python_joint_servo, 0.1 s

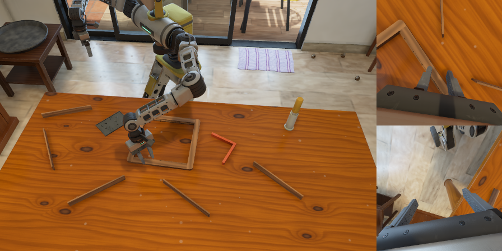R joints 116 74 -109 127 -81 90 -118, 336 -287 184, 0 0 -100, 17 99 0, 110. L joints 101 60 -119 82 -96 80 -72, 464 457 79, -5 28 -96, 99 -8 -8, 36. Torso joints 357. Base. Camera 795 1129 1171, -41 -49 -77, -77 64 0
right.servo_j([2.023, 1.290, -1.911, 2.221, -1.418, 1.573, -2.063])
right.gripper.move(0.110)
left.servo_j([1.755, 1.050, -2.084, 1.436, -1.676, 1.395, -1.262])
left.gripper.move(0.036)
torso.move(0.357)
base.move(0.000, 0.000, 0.000)

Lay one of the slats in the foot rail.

left.servo_j([1.745, 1.075, -2.079, 1.331, -1.710, 1.387, -1.185])
